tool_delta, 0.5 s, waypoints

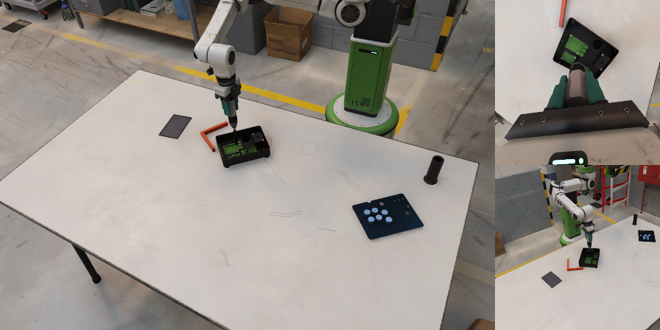R -143 900 1140, 1 100 -1, 58 0 82, 33. Base. Camera 1897, -7 73 68, 100 9 0

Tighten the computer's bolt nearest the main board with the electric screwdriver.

R500500530500500500467 B500500500
